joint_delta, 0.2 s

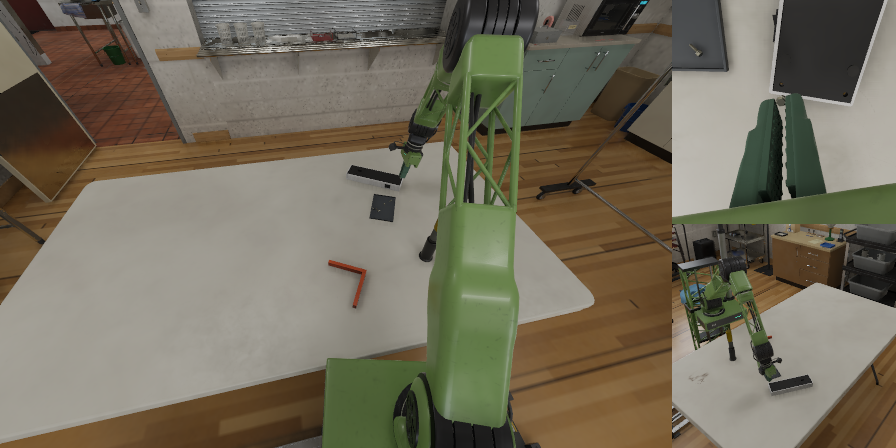R joints 6 48 93 11 43 -108, 913 -57 67, -4 14 -99, 100 7 -3, 6. Torso joints 587. Base. Head 2 48. Camera 19 197 747, 67 2 -74, 3 -100 0

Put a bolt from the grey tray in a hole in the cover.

R501506506503488498494 B500500500
